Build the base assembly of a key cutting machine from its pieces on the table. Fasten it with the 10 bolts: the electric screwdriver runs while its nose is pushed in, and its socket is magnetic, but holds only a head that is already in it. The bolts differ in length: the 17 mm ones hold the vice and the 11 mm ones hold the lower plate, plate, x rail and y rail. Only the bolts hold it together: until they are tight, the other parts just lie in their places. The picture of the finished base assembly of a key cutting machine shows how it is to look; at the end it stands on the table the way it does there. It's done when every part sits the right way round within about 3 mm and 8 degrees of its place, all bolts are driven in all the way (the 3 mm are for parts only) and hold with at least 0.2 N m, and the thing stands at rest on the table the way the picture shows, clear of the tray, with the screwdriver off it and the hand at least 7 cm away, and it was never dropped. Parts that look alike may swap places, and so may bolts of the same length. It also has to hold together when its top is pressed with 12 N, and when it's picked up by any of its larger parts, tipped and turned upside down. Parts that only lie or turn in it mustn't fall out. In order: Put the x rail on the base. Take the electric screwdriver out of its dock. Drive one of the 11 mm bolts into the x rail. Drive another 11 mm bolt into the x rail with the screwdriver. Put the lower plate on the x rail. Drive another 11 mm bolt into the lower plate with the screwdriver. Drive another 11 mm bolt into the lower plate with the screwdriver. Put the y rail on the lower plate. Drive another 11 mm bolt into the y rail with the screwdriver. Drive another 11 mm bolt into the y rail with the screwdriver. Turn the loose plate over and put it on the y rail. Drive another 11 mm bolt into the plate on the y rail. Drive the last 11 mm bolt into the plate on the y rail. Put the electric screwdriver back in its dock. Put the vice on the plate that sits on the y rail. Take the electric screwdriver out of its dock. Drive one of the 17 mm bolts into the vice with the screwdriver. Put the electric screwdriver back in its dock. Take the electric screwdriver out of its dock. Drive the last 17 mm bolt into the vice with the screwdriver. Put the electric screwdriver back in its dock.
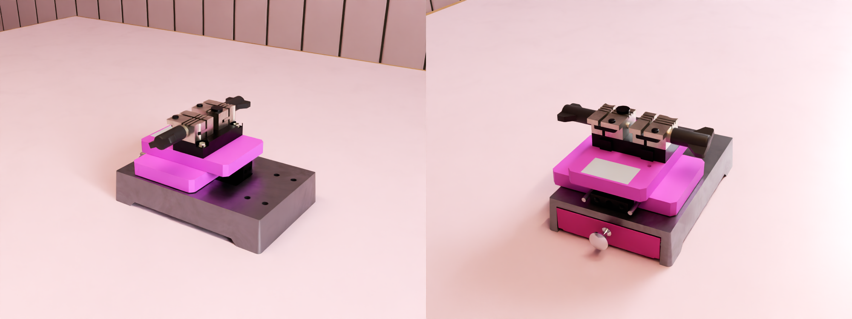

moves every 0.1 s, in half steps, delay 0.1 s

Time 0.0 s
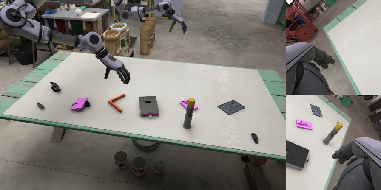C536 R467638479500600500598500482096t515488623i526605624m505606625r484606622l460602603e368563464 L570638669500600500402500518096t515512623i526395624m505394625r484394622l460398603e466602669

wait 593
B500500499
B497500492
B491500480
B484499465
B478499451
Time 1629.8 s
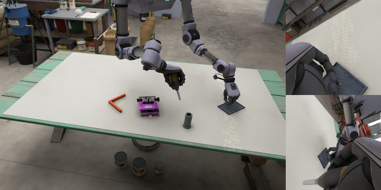C536 R545649482540588476572486568026t515525624i522567625m505565625r488560622l469561610e471628541 L634700508500600500481500598000t516460608i521449609m505455565r488458557l472461552e580621587

hold
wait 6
R502496500500498498500 L497496497
R507492496503498493500 L492490492497502505500
R514486489507498484500 L484480483494504512500
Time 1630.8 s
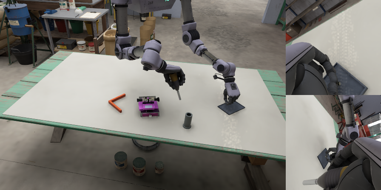C536 R545649482542588476571485569026t515525624i522567625m505565625r488560622l469561610e471627541 L633699508499600500481500598000t516460608i521449609m505455565r488458557l472461552e580622587

R524476478512496471500 L474464475490504521500
R530468470518494461500 L461452466488504527500
R534460468522492454500 L454444459485506534500
R539456464523492448500 L451440456482508537500
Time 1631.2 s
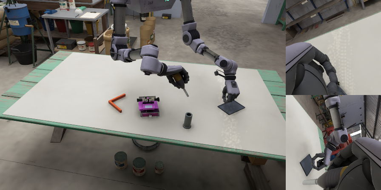C536 R551643478561578487562462568026t515525624i522567625m505565625r488560622l469561610e466626533 L626691502483598493483505598000t516460608i521449609m505455565r488458557l472461552e580621587

R542458461522492446500 L449440456482506537500
R542462461523492448500 L445442459482506539500
R537464467520494454500 L445442457480506539500
R533470474516496463500 L447440457480506537500
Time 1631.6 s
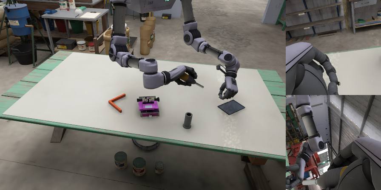C536 R561634470587550503537431562026t515525624i522567625m505565625r488560622l469561610e466621519 L613678492457588481486514598000t516460608i521449609m505455565r488458557l472461552e581621585

R523480482511496475500 L447442459480506537500
R512488489507498484500 L447444459480506537500
R505494495 L454450461481504533500
L462458470484504526500
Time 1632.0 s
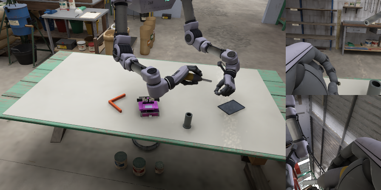C536 R566629467594534508523421557026t515525624i522567625m505564625r488560622l469561610e472618512 L601665483435570472485524596000t516460608i521449609m505455565r488458557l472461552e582619582

L475472479490502519500
L487484487494502512500
L494492493
hold
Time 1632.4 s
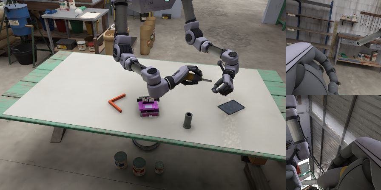C536 R566629467594534508524422557026t515525624i522567625m505564625r488560622l469561610e473618512 L596659478426560469483529594000t516460608i521449609m505455565r488458557l472461552e583618580

hold
hold
hold
hold
hold
hold
hold
hold
hold
hold
hold
hold
Li500504497
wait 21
Ri498475489
hold
hold
Rt505538484i498475490m500490497
hold
hold
hold
hold
R503504503496500501500 L502506501502496500500
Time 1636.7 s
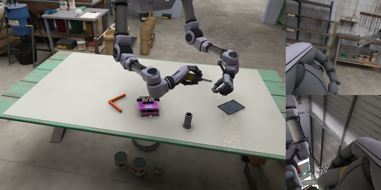C536 R566629467594534508524422557026t515524624i522566625m505564625r488560622l469561610e472618512 L596659478426560469483529594000t516460608i521449609m505455565r488458557l472461552e583618579

R506514507494500501500 L507514503504492499500
R512530516488502503500 L515526505506484501500
R520544522482504504500 L524538505508478500500
R526558531475504506500 L531552509512470499500
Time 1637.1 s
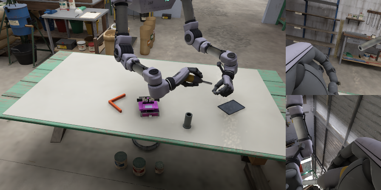C536 R568634469593535504525426562026t515524624i522566625m505564625r488560622l469561610e474619514 L598663479429561465475525593000t516460608i521449609m505455565r488458557l472461552e582619581

R531568536471506509500 L535558510515466501500
R536574539469506509500 L535562510515462501500
R536574539469506509500 L535564510515460501500t501498499
R532568534473506508500 L530556507511464502500
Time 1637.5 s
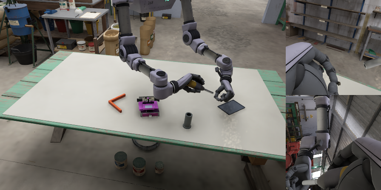C536 R575650477591540493531442575026t515524624i522566625m505564625r488560622l469561610e480622522 L606676481439565454452516586000t516460608i521449609m505455565r488458557l472461552e580620584

R529562528477504507500 L526546506509470502500
R529550520481502506500 L517534504507478503500
R531538509487502505500 L511522502504484501500
R529526501493502504500m500490496 L504512501
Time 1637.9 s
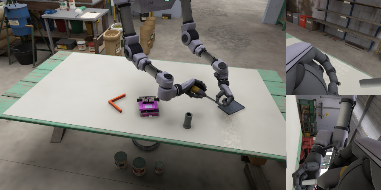C536 R581663482589542483536457583026t515525624i522566625m505564625r488560622l469561610e487624529 L611685482447566447436509576000t516460608i521449609m505455565r488458557l472461552e578621584

R526514496
R518508496
R512504497
hold
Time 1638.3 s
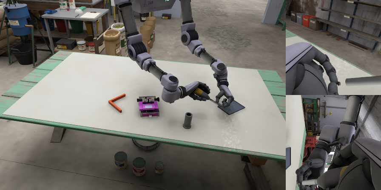C536 R586666482589542482537458583026t515524624i522566625m505564625r488560622l469561610e492622528 L612686482449567446434509574000t516460608i521449609m505455565r488458557l472461552e577621584

hold
L502498500
L502500500
hold
hold
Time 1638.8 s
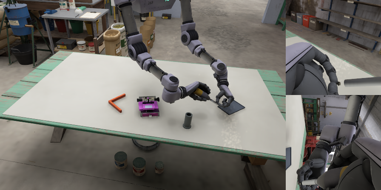C536 R587666482589542482537458583026t515524624i522566625m505564625r488560622l469561610e493622527 L612686482449567446434509574000t516460608i521449609m505455565r488458557l472461552e577621584

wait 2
B496497507
B488490522
B478482539
B470475553
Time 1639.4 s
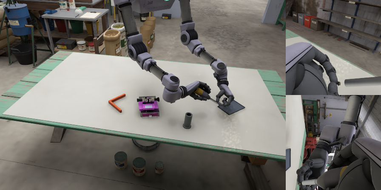C536 R588666484589542484535459584026t515524624i522566625m505564625r488560622l469561610e492622528 L613686485450567445432509573000t516460608i521449609m505455565r488458557l472461552e575621587

B466471560
B467472559
B472476551
B480484536
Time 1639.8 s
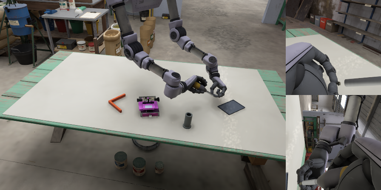C536 R587667503591542500520458589026t515525624i522566625m505564625r488560622l469561610e486622529 L611686508460567437421509560000t516460608i521449609m505455565r488458557l472461552e558621602

B490492517
R505496497 B493496511
B486494522
B474489541
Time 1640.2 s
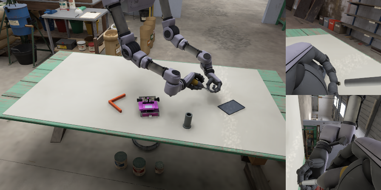C536 R586666511590542506513459590026t515524624i522566625m505564625r488560622l469561610e483622530 L610686518465567434416509554000t516460608i521449609m505455565r488458557l472461552e549621608

B464484554
B460481560
B462482558
B467485550
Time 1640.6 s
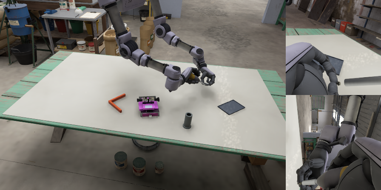C536 R583667531588542519500458591026t515525624i522566625m505564625r488560622l469561610e478622534 L605687542475567430409509541000t516460608i521449609m505455565r488458557l472461552e532621621

B477490534
B491496514
hold
hold
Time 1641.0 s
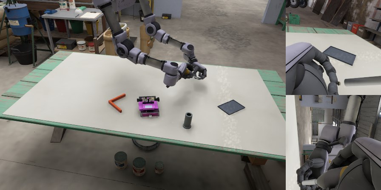C536 R578667545586543529490458590026t515525624i522566625m505564625r488560622l469561610e474622537 L599687558482567428405509531000t516460608i521449609m505455565r488458557l472461552e518621629

hold
hold
hold
hold
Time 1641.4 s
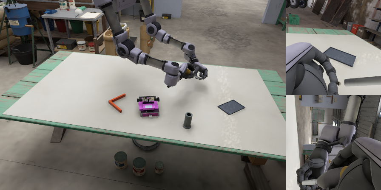C536 R579666544586542529490458590026t515525624i522566625m505564625r488560622l469561610e474622537 L600686557482567428406509532000t516460608i521449609m505455565r488458557l472461552e519621628

hold
hold
hold
hold
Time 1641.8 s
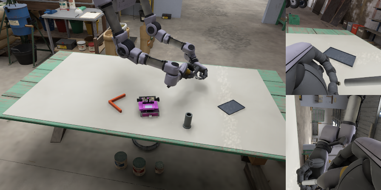C536 R579666544586542529490458590026t515525624i522566625m505564625r488560622l469561610e474622537 L600686557482567428406509531000t516460608i521449609m505455565r488458557l472461552e519621628

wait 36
Rm500490495
Ri498476490
hold
Rm500490496
hold
hold
hold
hold
hold
hold
hold
hold
hold
hold
hold
hold
L500500500496500499500
L500498498491502498500
L498498499487502497500
L498496499483502496500
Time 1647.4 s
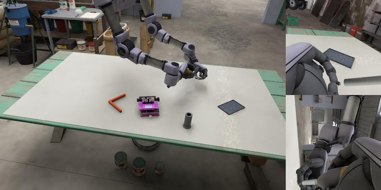C536 R579666544586542529490458590026t515525624i522566625m505564625r488560622l469561610e474622537 L600686557483564425406512532000t516460608i521449609m505455565r488458557l472461552e520621629

L498496500485502495500
L498494500491502496500
L498494499496502499500
L498496499
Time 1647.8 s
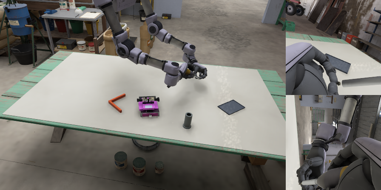C536 R579666544586542529490458590026t515525624i522566625m505564625r488560622l469561610e474622537 L599685556483557420407517532000t516460608i521449609m505455565r488458557l472461552e522621632

hold
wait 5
Li500503498
L498500499t501498500
L495500497m500500501r500500501
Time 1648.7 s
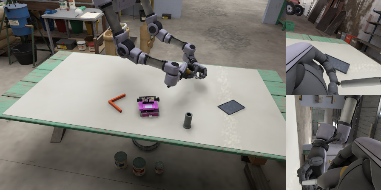C536 R579666544586542529490458590026t515525624i522566625m505564625r488560622l469561610e474622537 L599684556483557420407517532000t516460608i521449609m505455565r488458557l472461552e522621632

L495500497i500502498l500500501
L497500497498498499500
L500498498m500500501r500500501
L500498498500500500500
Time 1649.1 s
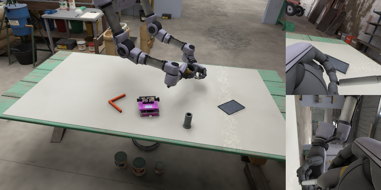C536 R579666544586542529490458590026t515525624i522566625m505564625r488560622l469561610e474622537 L598685556484556419407518531000t516459608i521449609m505455566r488458558l472461553e521621632

Lt501499500m500501501r500501501l500501501
L500500498
Lm500500501
L500500498r500500501
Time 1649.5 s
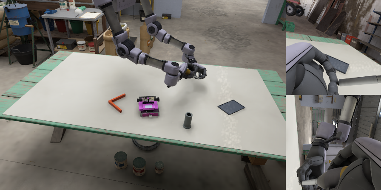C536 R579666544586542529490458590026t515525624i522566625m505564625r488560622l469561610e474622537 L598685556484557419407518531000t516460608i521449609m505456567r488459559l473461554e521621632

hold
L501498498
L501496498
L502496500
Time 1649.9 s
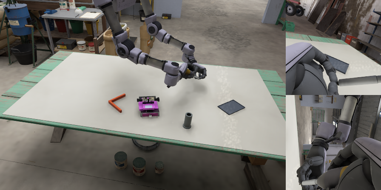C536 R579666544586542528490459591026t515525624i522566625m505564625r488560622l469561610e474622537 L598684555484557419407518531000t516460608i521449609m505456567r488459560l473461554e521621632

L500498502
L499498504
L499500502
L498504500
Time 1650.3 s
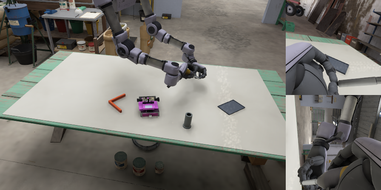C536 R579666544586542529490458590026t515525624i522567625m505564625r488560622l469561610e474622537 L598684556484556419407518531000t516460608i521449609m505456567r488459560l473461554e520622632

L500504498i500502499
L500504498
L501502496
L503500495
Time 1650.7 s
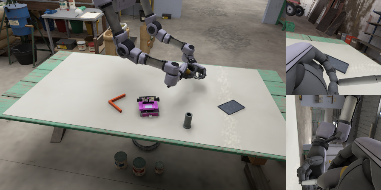C536 R579666544586543528491459591026t515525624i522566625m505564625r488560622l469561610e474622537 L598685556484557419407517531000t516460608i521448609m505456567r488459560l473461554e520622632

L503498495i500503498
L501496498
L500498500
L499498502
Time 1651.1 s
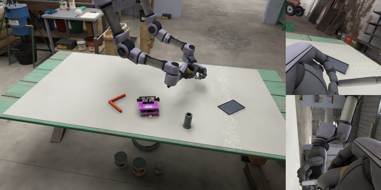C536 R579666544586543528491459591026t515525624i522566625m505564625r488560622l469561610e474622537 L598684555484557419407518531000t516460608i521449609m505456567r488459560l473461554e521621632

hold
L498500500t500499499
L498500499
hold
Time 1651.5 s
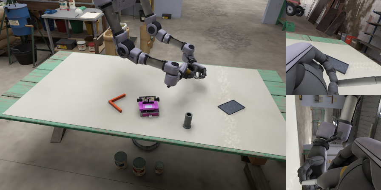C536 R579666544586542528491459591026t515525624i522566625m505564625r488560622l469561610e474622537 L598684555484557419407518531000t516460608i521449609m505456567r488459560l473461554e520622632

L500500498i500502499
hold
hold
L502502500
L502502501
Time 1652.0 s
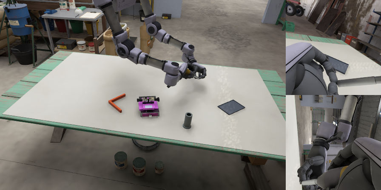C536 R579666544586543528491459591026t515525624i522566625m505564625r488560622l469561610e474622537 L598684555484557419407518531000t516460608i521449609m505456567r488459560l473461554e520622632

L504502501
hold
hold
hold
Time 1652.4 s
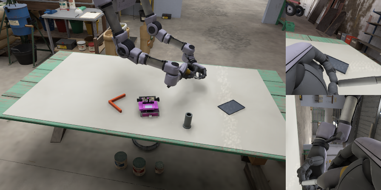C536 R579667544586543528491459591026t515525624i522566625m505564625r488560622l469561610e474622537 L598684555484557419407518531000t516460608i521449609m505456567r488459560l473461554e521621632

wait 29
Rm500491497
hold
hold
Rm500490496
hold
hold
hold
hold
hold
hold
hold
hold
Lt501498499
hold
hold
hold
hold
hold
hold
hold
Li500501499
Lt500499500i500501500
Lt500501500i500499500
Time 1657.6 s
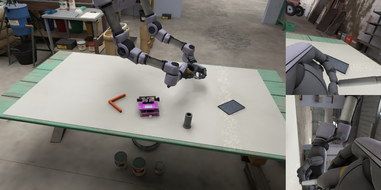C536 R579666544586543528491459591026t515525624i522566625m505564625r488560622l469561610e474622537 L598684555484557419407518531000t516460608i521449609m505456567r488459560l473461554e521621632

hold
Lt500502500i500499500
Li500498500
Lt500504500i500496500
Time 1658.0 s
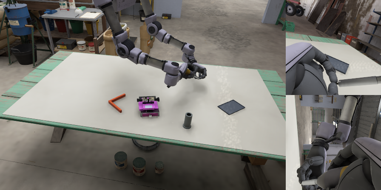C536 R579666544586543528491459591026t515525624i522566625m505564625r488560622l469561610e474622537 L598684555484557419407518531000t516462608i521448609m505456567r488459560l473461554e521621632

hold
Rt505538484 Li500496500m500500501r500500501l500500501
L500500500m500501504r500501503l500501503
Lm500501505r500501504l500501504
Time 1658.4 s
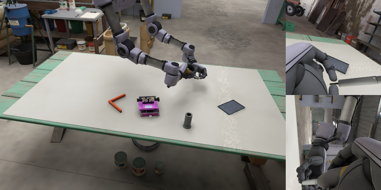C536 R579666544586542529490458590026t515525624i522566625m505564625r488560622l469561610e474622537 L598684555484557419407518531000t516465608i522444609m505456567r488459560l473461554e521621632

L501498504i500499501m500500505r500501504
L502494510l500500502
L502490518501500498500m500500502r500500502
R498496499 L502488526503502497500t500500501l500500501
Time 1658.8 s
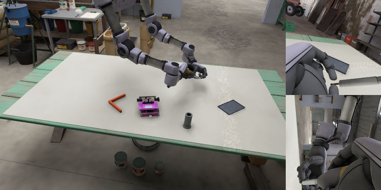C536 R579666544586542529490458590026t515525624i522566625m505564625r488560622l469561610e474622536 L598684556484557419407518531001t516466608i522442610m505456573r489460565l473462558e520622633

R491494496i498476491 L497488540508506492500
R482490494500500502500 L492486553513508485500
R468486487502504508500 L482490564517512478500
R458484479501508514500 L477492571522516472500
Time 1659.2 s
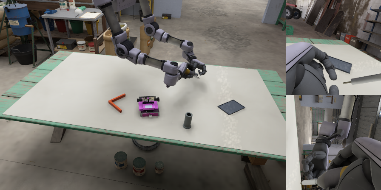C536 R577665543586543529491458590026t515525624i522567625m505564625r488560622l469561610e472623537 L598681565485563423409522536001t516466609i522442610m505457574r489460566l473462559e515624638

R448480471503512524500 L474492576526518471500
R443476466506518534500 L474492576528520471500
R438476463505524540500 L474494574529522473500
R435476460506528544500 L475494578531524474500
